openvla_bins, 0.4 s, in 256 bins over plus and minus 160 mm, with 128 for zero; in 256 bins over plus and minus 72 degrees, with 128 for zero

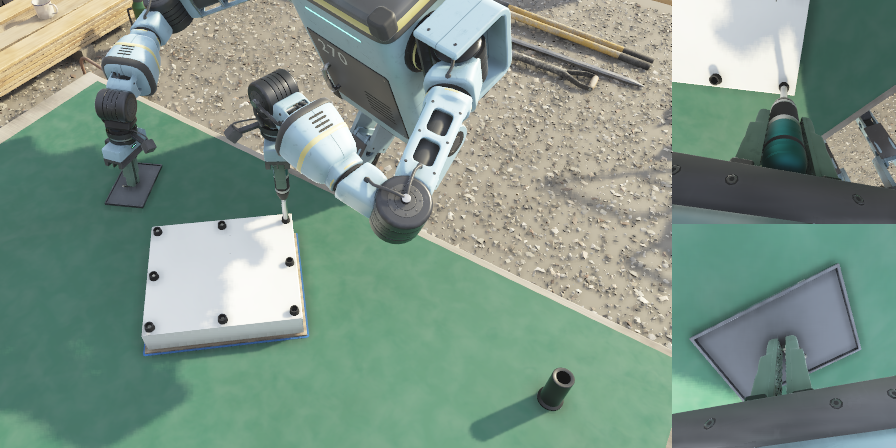R -503 -110 1468, -5 75 66, -32 62 -72, 6. L -112 -98 1218, 0 65 76, -2 -76 65, 31. Base. Camera 1819, 0 -65 -76

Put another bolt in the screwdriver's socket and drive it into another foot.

130 124 131 128 128 128 0 128 128 128 128 128 128 0 128 128 128
